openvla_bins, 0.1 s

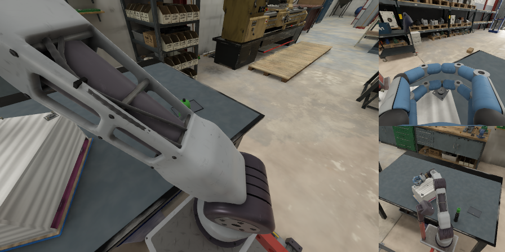R -522 140 161, 7 87 -49, -100 3 -9, 0, tips 18 -7 130, 18 6 130, -18 9 131, -18 -9 131. Base. Camera 433, 0 -70 -72

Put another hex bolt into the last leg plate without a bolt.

128 128 132 128 129 127 0 128 128 128 128 128 128 128 128 128 128 128 128 128 128 128
